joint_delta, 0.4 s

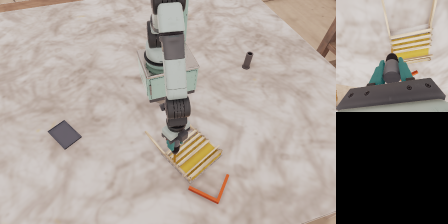R joints 10 34 1 113 -1 34 -33, 435 -104 191, -1 0 -100, -41 91 0, 36. Camera 901 -280 1010, -59 19 -78, 30 95 0

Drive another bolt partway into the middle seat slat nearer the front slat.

R500490501502500506500464
